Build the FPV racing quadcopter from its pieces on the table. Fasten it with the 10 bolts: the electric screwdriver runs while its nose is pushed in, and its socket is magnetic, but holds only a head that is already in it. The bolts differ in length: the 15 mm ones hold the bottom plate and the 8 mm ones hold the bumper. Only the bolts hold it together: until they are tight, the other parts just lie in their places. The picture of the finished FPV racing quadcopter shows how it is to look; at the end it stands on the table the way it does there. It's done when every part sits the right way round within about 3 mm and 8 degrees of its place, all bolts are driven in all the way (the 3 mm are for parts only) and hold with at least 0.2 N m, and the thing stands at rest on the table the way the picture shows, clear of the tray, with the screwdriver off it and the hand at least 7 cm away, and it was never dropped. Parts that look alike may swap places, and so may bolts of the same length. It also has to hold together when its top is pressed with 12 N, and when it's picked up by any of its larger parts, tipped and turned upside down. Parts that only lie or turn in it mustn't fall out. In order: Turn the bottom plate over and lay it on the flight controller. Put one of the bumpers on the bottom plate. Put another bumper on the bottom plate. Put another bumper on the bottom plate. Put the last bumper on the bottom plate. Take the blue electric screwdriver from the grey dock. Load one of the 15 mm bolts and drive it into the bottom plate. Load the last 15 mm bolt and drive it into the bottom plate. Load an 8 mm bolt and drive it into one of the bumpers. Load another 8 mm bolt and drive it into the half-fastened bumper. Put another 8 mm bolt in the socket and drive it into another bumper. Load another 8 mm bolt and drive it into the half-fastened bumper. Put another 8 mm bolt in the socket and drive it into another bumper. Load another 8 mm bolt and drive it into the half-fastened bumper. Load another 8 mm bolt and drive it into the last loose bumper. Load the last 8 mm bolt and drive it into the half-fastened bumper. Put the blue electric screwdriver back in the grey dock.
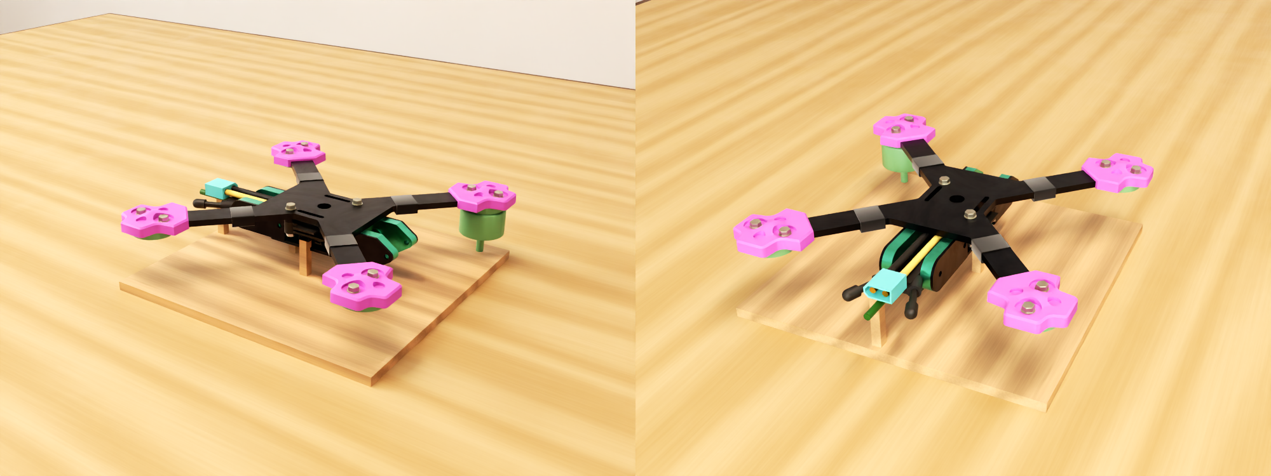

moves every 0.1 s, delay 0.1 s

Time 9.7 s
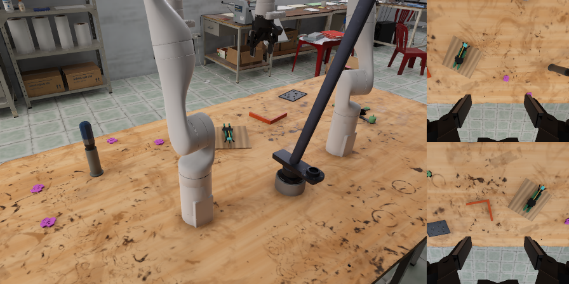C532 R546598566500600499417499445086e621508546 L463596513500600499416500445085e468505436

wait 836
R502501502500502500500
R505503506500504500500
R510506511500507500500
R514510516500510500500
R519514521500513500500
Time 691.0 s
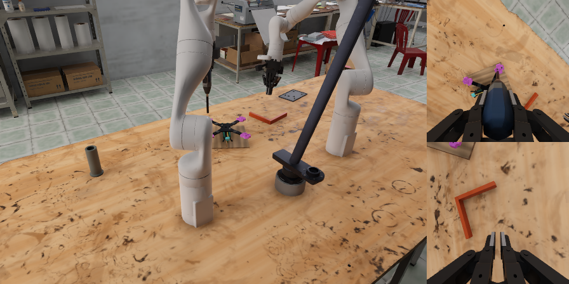C532 R567656611489595471458522588008e624537589 L489619553501600500533500594034e489519477

R534501538506506490500
R533501536506506490500
R533502536507507490500
R533503536507507491500
R535503538507507491500
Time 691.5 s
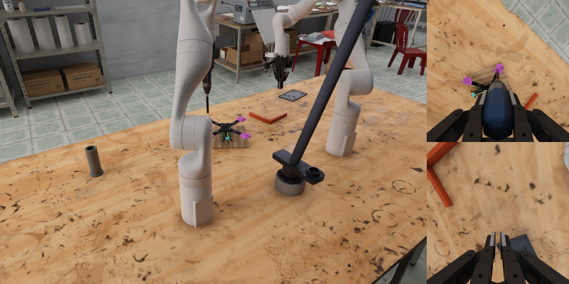C532 R585656632504598482473518595008e621539590 L489619553501600500533500594034e489519477

R535504538508507491500
R533506537508507491500
R531509536507506491500
R528512533507505492500
R525515530507505493500
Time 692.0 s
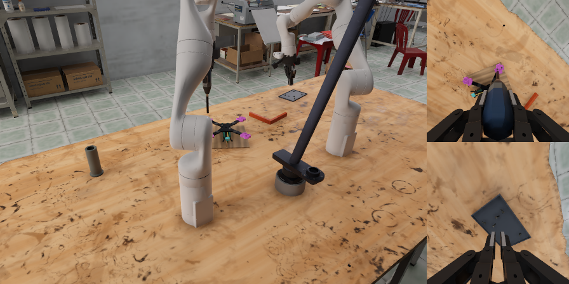C532 R603659652518598493488509599008e619544595 L489619553501600500533500594034e489519477

R522518524506504494500
R516518519505503496500
R511515514504502497500
R506512507
R502509502
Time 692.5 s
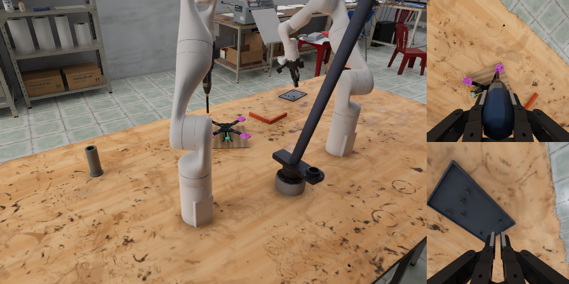C532 R614667664526596500496501600008e617552600 L489619553501600500533500594034e489519477

R500505500
R499503500
hold
hold
R500500500
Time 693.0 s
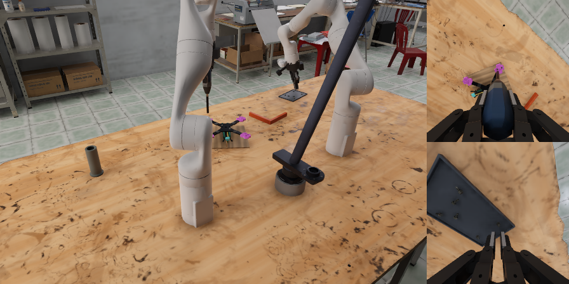C532 R614670665527596501496500600008e616553600 L489619553501600500533500594034e489519477

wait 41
R500501500
R500503501500499500500
R500505501500498500500
R500507501500496500500
R500507501500496500500
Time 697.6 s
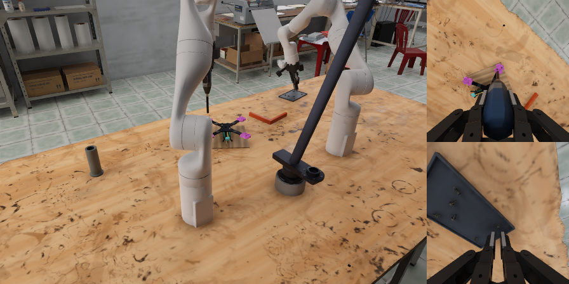C532 R614672665527596502494500600008e616554601 L489619553501600500533500594034e489519477

R500507500
R500504500500499500500
R500502500
R500502500
hold
R500501500
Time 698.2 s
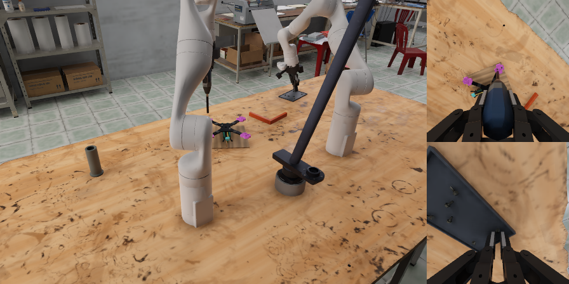C532 R614674665527596503490500600008e616555601 L489619553501600500533500594034e489519477

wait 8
R500501500500500500492
hold
hold
hold
hold
hold
hold
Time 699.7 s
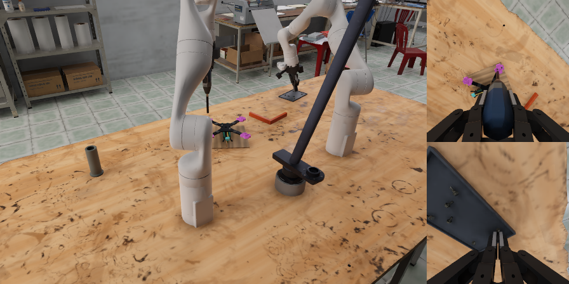C532 R614674665527596503490500600002e616555601 L489619553501600500533500594034e489519477

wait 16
R500500500
R501498500
R500494499
R498488497
R495483495499499502500 L501498499
R491482490497497503500 L505496497502502498500
